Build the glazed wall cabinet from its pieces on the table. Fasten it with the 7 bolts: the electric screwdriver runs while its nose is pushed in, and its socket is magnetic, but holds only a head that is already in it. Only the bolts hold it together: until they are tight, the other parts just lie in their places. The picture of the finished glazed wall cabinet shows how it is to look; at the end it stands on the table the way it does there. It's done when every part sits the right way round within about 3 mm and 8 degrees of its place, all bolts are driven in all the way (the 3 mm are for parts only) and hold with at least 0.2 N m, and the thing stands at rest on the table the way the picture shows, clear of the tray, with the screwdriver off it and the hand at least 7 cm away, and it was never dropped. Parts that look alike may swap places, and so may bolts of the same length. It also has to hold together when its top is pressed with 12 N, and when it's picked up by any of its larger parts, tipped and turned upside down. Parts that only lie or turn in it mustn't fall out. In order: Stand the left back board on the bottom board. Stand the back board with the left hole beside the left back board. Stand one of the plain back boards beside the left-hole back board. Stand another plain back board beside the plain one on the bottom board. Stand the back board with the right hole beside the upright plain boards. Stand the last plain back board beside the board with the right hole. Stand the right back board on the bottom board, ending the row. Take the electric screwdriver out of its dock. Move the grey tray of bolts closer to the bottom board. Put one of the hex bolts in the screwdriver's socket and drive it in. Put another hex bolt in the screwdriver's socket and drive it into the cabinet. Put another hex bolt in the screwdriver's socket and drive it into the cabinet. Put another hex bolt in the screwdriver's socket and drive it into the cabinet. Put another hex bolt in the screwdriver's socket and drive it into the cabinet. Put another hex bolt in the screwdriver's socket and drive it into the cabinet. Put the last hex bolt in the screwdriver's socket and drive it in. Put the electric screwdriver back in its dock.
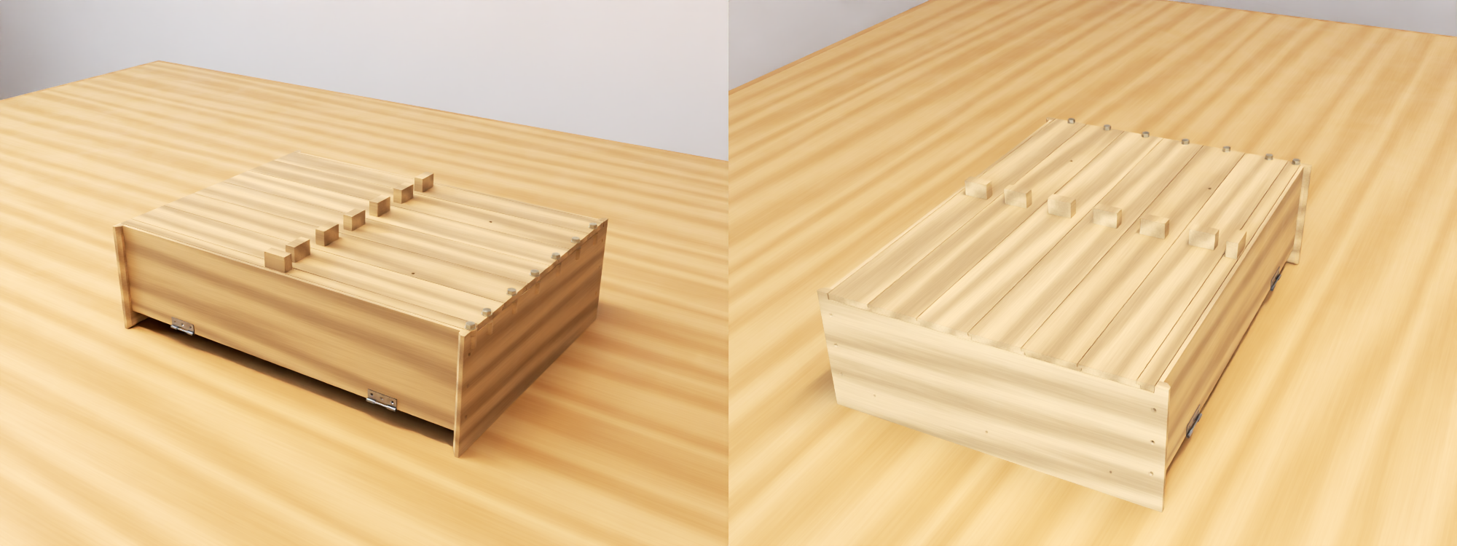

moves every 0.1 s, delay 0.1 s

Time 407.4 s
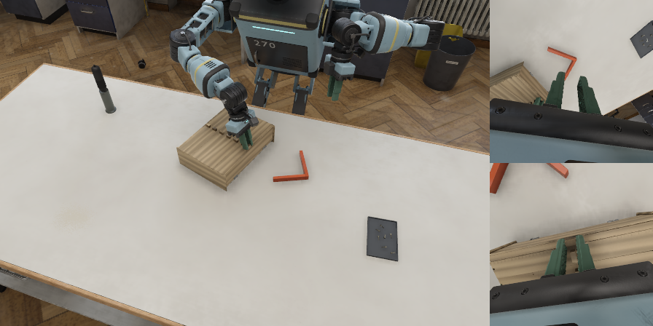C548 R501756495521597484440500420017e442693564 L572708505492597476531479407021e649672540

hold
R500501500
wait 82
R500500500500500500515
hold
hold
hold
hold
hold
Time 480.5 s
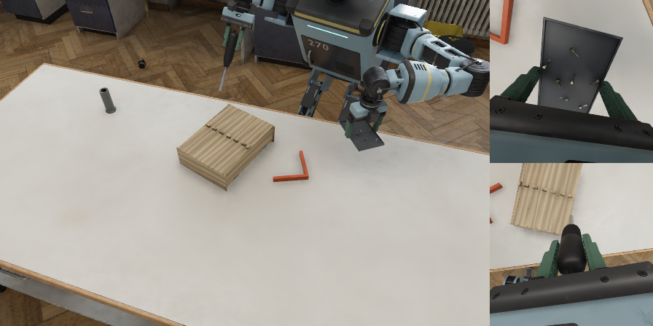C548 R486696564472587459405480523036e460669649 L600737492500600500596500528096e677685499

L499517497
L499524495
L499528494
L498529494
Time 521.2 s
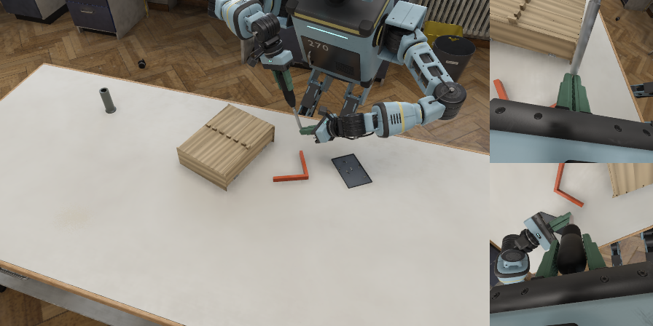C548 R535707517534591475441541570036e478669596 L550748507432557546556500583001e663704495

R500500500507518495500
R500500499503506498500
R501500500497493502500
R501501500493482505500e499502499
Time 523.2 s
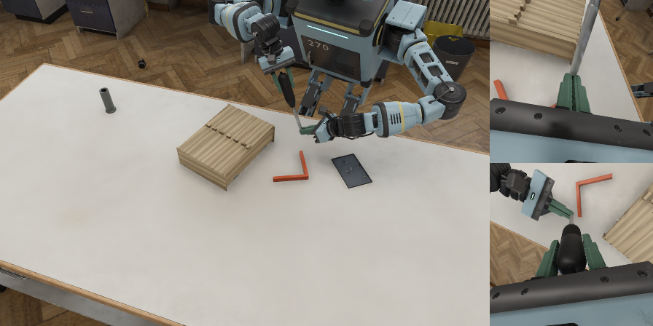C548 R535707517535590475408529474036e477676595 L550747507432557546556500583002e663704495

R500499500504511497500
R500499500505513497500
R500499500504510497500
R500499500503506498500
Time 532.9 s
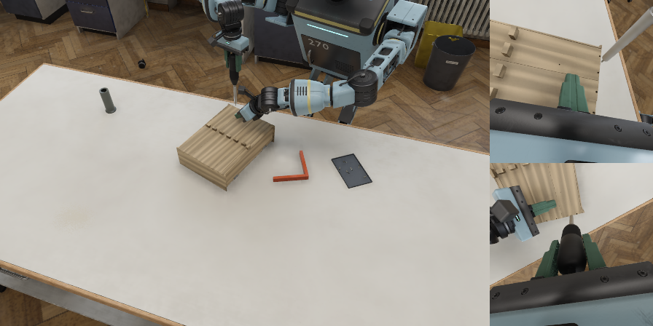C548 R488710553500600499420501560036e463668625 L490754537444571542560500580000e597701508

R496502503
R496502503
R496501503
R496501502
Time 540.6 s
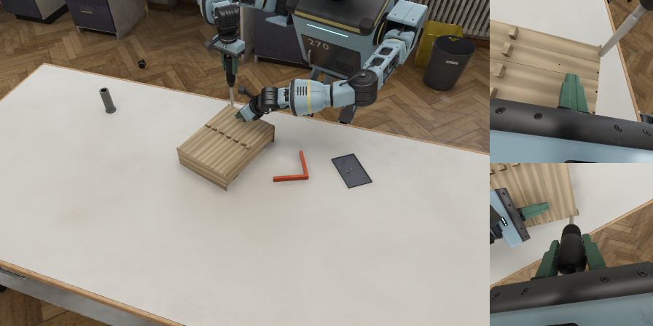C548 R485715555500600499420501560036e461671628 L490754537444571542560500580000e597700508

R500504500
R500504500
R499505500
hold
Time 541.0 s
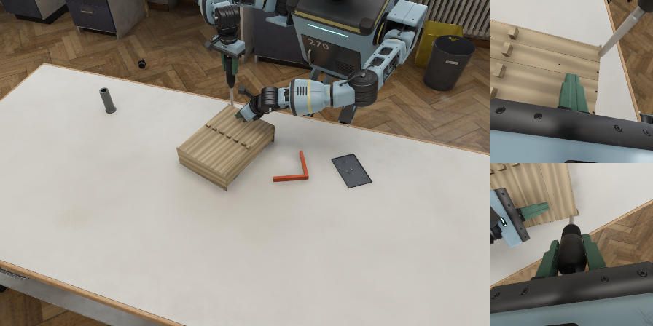C548 R485715555500600499420500560036e461671628 L490754537444571542560500580000e597700508

R499504500
R500504500
R500505500
hold
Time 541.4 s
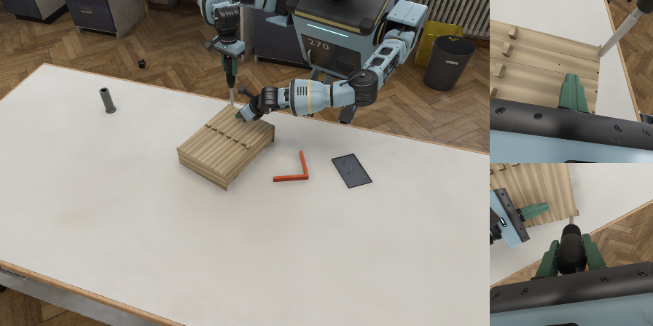C548 R485716555500600499420500560036e461672628 L490754537444571542560500580000e597701508

R499505500
hold
hold
R499505500
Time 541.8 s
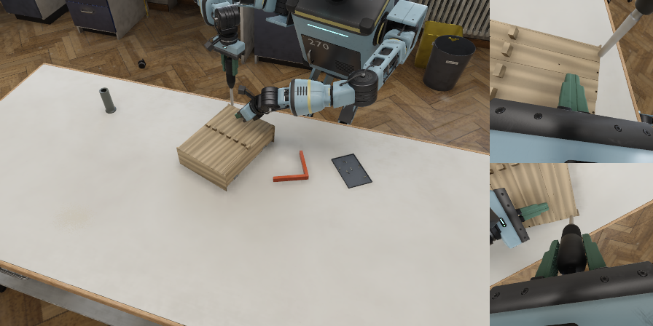C548 R485716555500600499420501560036e461672628 L490754537444571542560500580000e597701508

hold
hold
hold
R500505500
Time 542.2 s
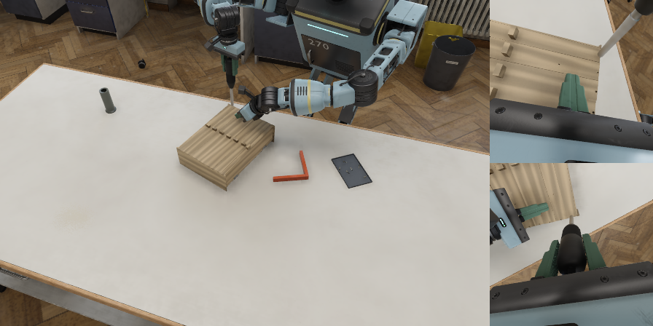C548 R485716555500600499420501560036e461672628 L490754537444571542560500580000e597701508

hold
R499505500
R499505500
hold
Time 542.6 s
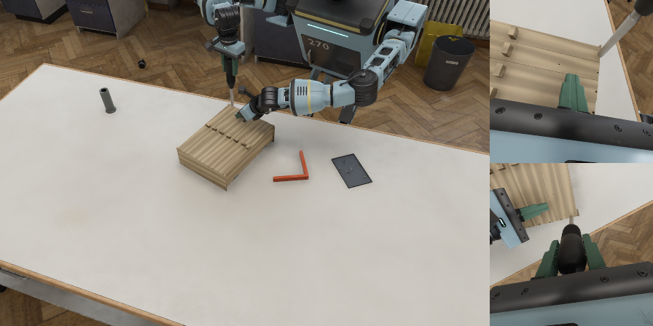C548 R485716555500600499420501560036e461672628 L490754537444571542560500580000e597701508

hold
hold
R499505500
hold
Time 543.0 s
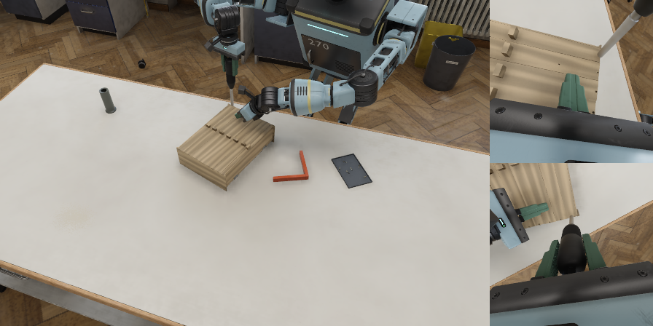C548 R485716555500600499420501560036e461672628 L490754537444571542560500580000e597701508

hold
R500505500
hold
R499505500
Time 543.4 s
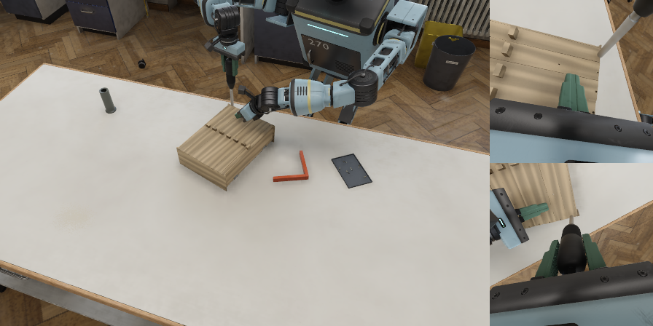C548 R485717555500600499420500560036e461672628 L490754537444571542560500580000e597701508

hold
R499505500
hold
hold
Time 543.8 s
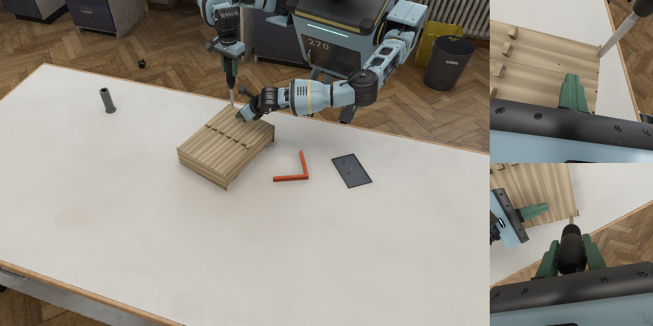C548 R485717555500600499420501560036e461672628 L490754537444571542560500580000e597701508

hold
R500505500
hold
R499505500
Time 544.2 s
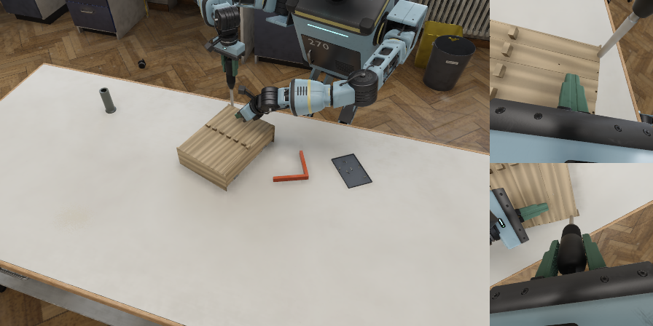C548 R485717555500600499420500560036e461672628 L490754537444571542560500580000e597701508

hold
R499505500
hold
hold
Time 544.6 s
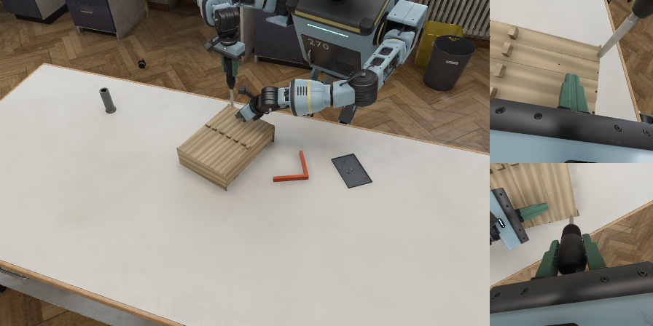C548 R485717555500600499420501560036e461672628 L490754537444571542560500580000e597700508

hold
R500505500
hold
hold
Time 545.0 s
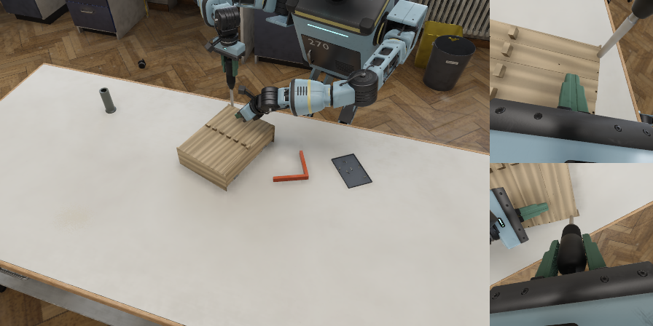C548 R485717555500600499420500560036e461672628 L490754537444571542560500580000e597700508

hold
hold
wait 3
Re499597470
hold
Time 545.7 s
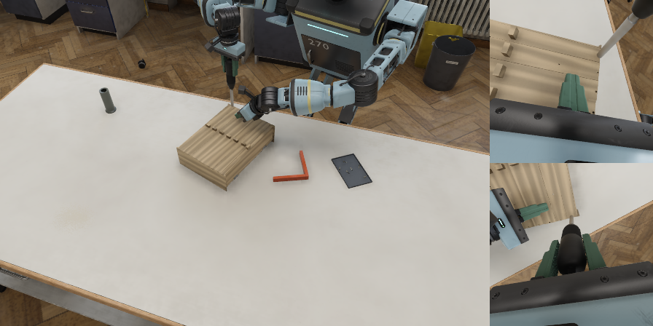C548 R485717555499600499420500560035e461672628 L490754537444571542560500580000e597701508

R496505501
R493504503
hold
hold
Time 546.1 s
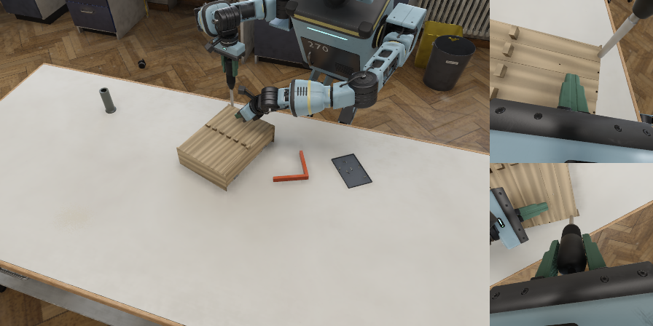C548 R485717555500600499420501560036e461696620 L490754537444571542560500580000e597701507

hold
hold
R499505499
hold
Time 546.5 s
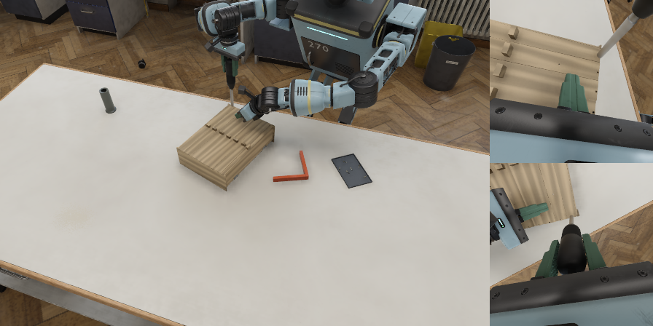C548 R485717555500600499420501560036e460696620 L490754537444571542560500580000e597701508

hold
hold
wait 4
R499505500
hold
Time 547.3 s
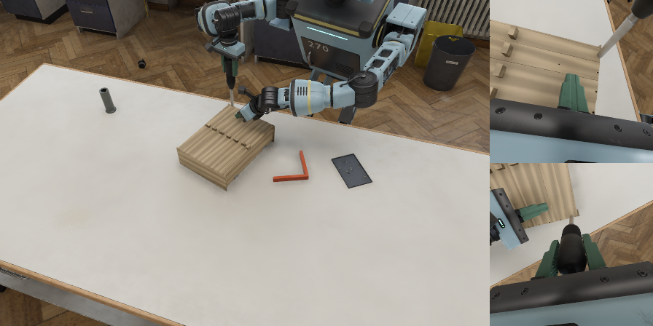C548 R485717555500600499420500560036e461696620 L490754537444571542560500580000e597701508

hold
hold
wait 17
R499504500 L499502499500501500500
Re499497503 L499505499
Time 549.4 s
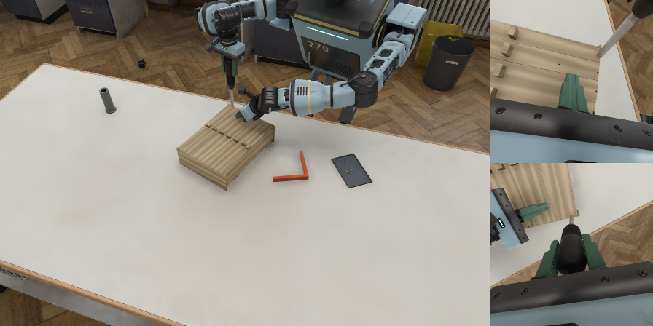C548 R485717555500600499420501560036e460696620 L490754537444571542560500580000e597701508

R499503500 L499506500500501500500
R499501500e499493503 L499505501
R500500500
R499500500e499492503 L499504500
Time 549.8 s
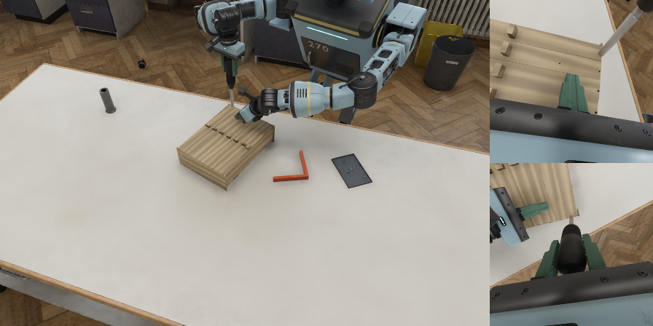C548 R485717555500600499420501560036e460694621 L490755536444571543561500579000e596703508

R499498499
R499496499e500490502
R500493500
R500490500e500488502
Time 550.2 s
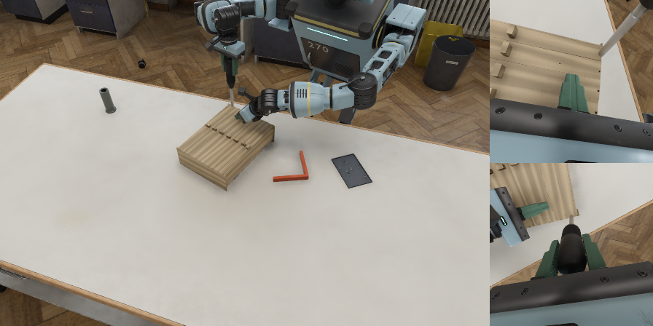C548 R485716555500600499420500560036e460691622 L490755536444571543561500579000e596703508

R500489500 L500502500
R499487500e501487501 L500499500
R500490499 L500493500
L500487500
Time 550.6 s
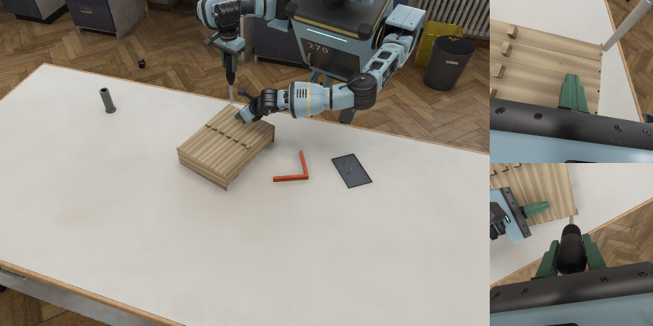C548 R485711555499600499420500560036e460686622 L490755536444571543561500579000e596703508

L507482497496505502500
L515477493490511504514
L523483490484517506507
L527491490482521507500e520487488
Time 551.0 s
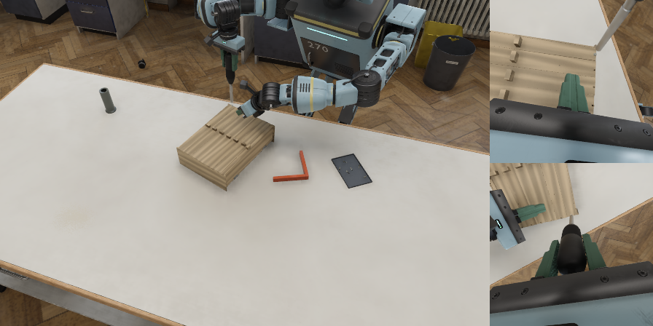C548 R485711555499600499420500560036e460685622 L493748535446573542567507574004e599698505

L529495488481522507500
R500498500 L529496487481523507504
R500493500e501492502 L530497487482524506500
R500486500e502483502 L530496486483525505500
